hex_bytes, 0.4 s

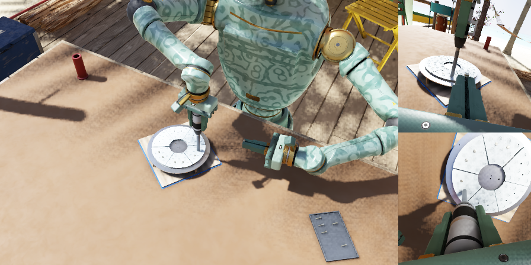R -4 807 753, 0 100 -1, -87 1 50, 33. L 151 856 713, -93 7 37, 37 -1 93, 2. Base. Camera 976, 0 75 66, 100 0 0

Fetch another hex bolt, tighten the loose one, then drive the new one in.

8047FF71E800800800CB6800800800800800800F3A800800800
